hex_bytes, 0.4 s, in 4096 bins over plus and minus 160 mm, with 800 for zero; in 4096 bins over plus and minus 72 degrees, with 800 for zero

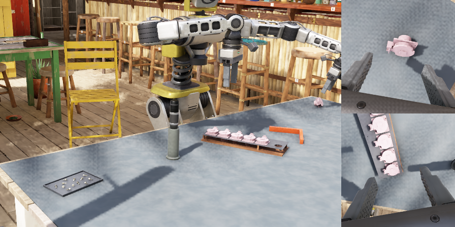R 222 341 1562, 0 100 0, -46 0 -89, 64. L 778 493 2129, -29 94 20, 60 2 80, 74. Base. Camera 589, 1 29 96, 100 -2 0

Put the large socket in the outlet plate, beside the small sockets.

8008008008008008006AB7F68208AD7F88107D6538800800800
